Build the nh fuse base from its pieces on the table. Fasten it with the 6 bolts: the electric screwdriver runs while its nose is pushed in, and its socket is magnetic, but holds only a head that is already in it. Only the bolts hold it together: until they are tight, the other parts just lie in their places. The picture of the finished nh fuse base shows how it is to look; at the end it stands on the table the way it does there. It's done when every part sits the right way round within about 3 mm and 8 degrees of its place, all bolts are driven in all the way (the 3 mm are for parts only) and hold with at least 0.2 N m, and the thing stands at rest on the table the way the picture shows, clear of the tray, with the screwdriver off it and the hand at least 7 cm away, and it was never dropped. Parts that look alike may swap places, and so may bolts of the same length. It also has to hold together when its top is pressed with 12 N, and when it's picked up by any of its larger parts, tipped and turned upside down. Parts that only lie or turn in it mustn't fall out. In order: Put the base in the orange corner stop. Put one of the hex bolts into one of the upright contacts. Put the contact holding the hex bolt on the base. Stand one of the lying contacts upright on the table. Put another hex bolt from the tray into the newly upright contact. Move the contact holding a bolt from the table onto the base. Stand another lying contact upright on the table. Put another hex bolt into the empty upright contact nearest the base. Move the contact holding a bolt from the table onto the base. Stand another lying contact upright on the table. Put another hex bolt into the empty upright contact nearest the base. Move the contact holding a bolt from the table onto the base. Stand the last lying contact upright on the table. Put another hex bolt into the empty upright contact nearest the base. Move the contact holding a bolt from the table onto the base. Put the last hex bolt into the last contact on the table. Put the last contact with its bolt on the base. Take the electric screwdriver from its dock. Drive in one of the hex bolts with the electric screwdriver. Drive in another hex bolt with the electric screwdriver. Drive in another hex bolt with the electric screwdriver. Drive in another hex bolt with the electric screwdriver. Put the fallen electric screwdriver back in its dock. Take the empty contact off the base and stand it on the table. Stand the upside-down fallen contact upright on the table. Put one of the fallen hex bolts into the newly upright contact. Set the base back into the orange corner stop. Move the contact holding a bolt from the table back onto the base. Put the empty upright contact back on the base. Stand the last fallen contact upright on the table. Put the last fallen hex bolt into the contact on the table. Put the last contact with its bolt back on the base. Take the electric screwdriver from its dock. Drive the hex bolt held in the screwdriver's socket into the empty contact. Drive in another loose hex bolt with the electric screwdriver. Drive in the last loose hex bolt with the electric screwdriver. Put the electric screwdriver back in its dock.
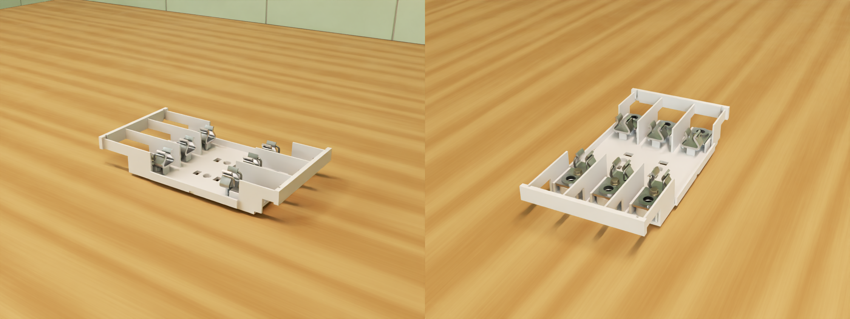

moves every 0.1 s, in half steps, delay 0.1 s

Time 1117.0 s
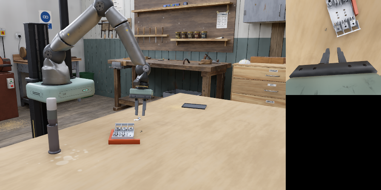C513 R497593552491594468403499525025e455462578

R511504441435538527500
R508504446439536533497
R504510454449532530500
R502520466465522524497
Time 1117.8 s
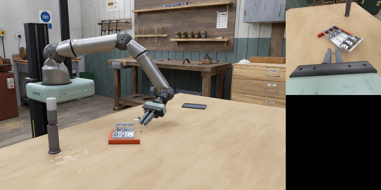C513 R500598535445548431421499562013e475503593

R500508500
R500504500
hold
R500502500
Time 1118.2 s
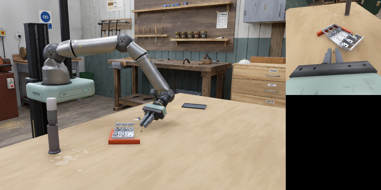C513 R500600535445547431421499562013e475505593

hold
hold
hold
hold
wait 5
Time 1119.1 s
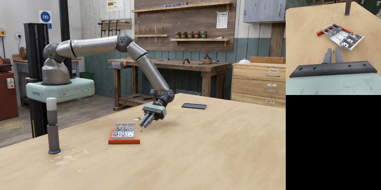C513 R500600535445547431421499562013e475505593

hold
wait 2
R498506498
R494518492
R489524488500502500500
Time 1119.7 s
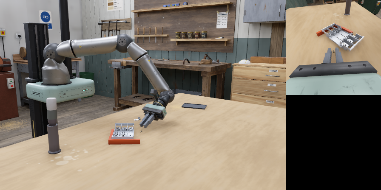C513 R500601534445548431421499562013e475506592

R492518490
R496510496
R498506498
R500504498
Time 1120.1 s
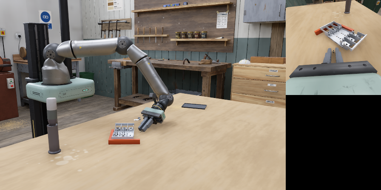C513 R498605533445547432422499563013e475508591

R500504498500502500500
hold
hold
R500506498
